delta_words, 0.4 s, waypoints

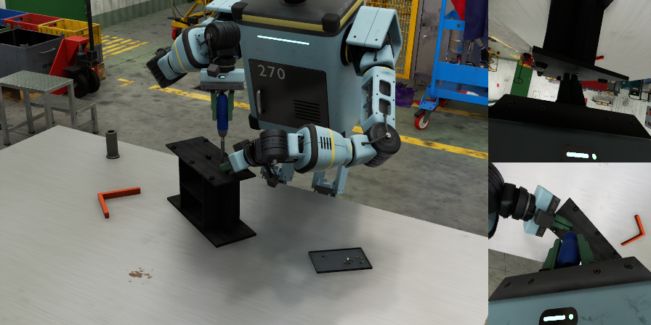R -52 615 1600, 0 99 -13, -100 0 1, 29. L -43 762 1595, -58 56 59, -71 0 -70, 3. Base. Camera 966, 0 42 91, 100 -1 0

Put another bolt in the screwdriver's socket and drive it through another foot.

R up 4 near 1 tipaway 0 close 29 L right 3 up 3 near 3 tipaway 0 open 7 B500500500
